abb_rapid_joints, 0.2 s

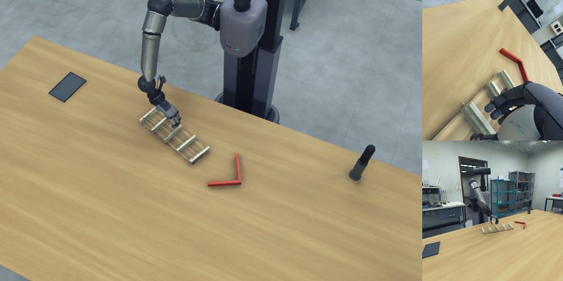R joints 134 14 3 101 -138 39 58, 479 -105 63, 0 0 -100, 18 98 0, 31, tips 12 17 105, 18 61 105, 4 61 106, -11 61 102. Torso joints 684. Base. Camera 1322 520 1552, -47 -25 -85, -45 89 -1
MoveAbsJ [133.9,13.5,3.1,100.8,-137.5,39.3,57.6], vmax, fine, tool0;
g_MoveTo 31.1;
Set_thumb [12.5,17.4,104.6];
Set_index [17.6,61.2,105.4];
Set_middle [3.5,61.1,105.5];
Set_ring [-10.6,61.5,101.9];
Set_torso [684.3];
Set_base [0.0,0.0,0.0];

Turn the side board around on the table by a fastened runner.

MoveAbsJ [134.0,13.4,3.2,100.9,-137.5,39.2,57.6], vmax, fine, tool0;
g_MoveTo 31.6;
Set_thumb [12.5,17.1,104.7];
Set_index [17.6,61.4,105.4];
Set_middle [3.6,61.5,105.3];
Set_ring [-10.7,62.0,101.9];
Set_base [7.5,-27.1,0.0];
